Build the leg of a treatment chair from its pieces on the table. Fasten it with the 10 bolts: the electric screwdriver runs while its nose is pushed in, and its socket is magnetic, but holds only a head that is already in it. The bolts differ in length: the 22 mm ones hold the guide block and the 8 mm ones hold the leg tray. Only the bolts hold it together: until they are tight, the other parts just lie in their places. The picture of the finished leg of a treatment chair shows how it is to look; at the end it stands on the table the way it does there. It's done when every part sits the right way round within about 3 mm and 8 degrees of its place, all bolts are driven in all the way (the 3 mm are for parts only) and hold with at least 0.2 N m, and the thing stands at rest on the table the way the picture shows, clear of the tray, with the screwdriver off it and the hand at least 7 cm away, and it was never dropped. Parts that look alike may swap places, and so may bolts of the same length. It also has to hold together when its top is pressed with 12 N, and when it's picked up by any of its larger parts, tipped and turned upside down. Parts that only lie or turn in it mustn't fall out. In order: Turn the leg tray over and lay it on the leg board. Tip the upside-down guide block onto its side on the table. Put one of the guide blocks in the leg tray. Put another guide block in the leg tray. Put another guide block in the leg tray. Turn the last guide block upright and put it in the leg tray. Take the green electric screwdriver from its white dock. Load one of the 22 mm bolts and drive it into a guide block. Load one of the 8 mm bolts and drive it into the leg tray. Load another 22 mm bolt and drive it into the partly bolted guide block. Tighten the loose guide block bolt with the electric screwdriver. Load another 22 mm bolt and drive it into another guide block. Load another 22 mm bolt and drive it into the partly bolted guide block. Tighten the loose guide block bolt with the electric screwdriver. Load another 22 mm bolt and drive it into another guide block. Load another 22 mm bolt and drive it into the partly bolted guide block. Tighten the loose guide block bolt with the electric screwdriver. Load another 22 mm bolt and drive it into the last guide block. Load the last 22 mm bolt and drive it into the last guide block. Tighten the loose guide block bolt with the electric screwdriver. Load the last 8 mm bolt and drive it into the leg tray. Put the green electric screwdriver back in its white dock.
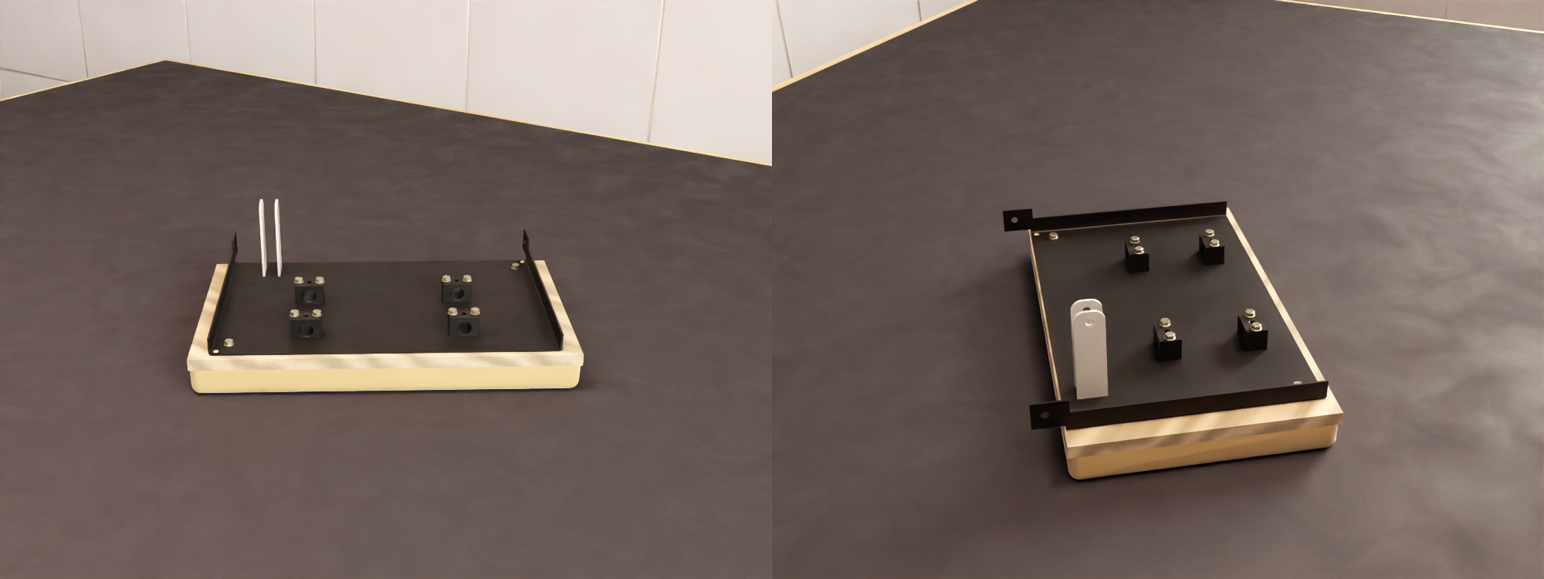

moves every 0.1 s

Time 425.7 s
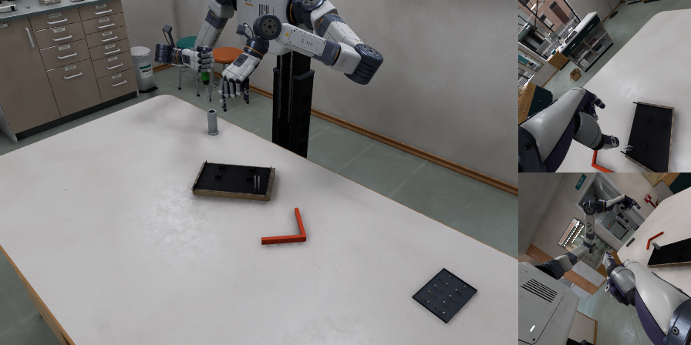C536 R457634624595500530530500405000t554600578i522537569m505534572r489538577l471547579e424669705 L479632519500600500579500561051t515498626i514407627m506456574r490460566l478461559e576613543

Li501487497
hold
hold
Lt500501500
hold
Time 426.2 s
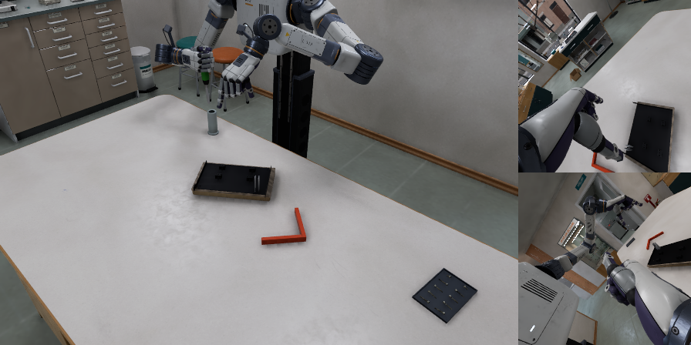C536 R457634624595500530530500405000t554600578i522537569m505534572r489538577l471547579e424669705 L479632519500600500579500561070t515512623i515397625m506456574r490460566l478461559e576613543

hold
hold
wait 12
R496498500500502501500 L502503497t500489502i499511501
R488493498500506501500 L506508491501502501500t500487502i499512501
